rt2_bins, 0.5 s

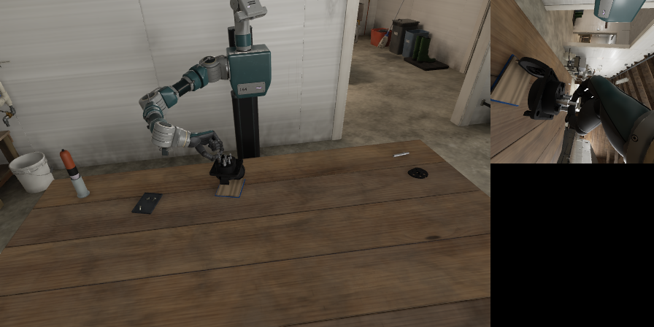R 578 -157 175, 40 68 -61, -82 57 10, 0, tips 18 37 106, 19 57 107, 6 45 63, -10 43 56, -22 42 51. Base. Camera 1514 -135 761, -83 6 -56, 11 99 -6

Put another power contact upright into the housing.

0 128 128 118 98 138 129 255 128 128 128 128 128 128 128 128 128 128 128 128 128 128 128 128 128 128
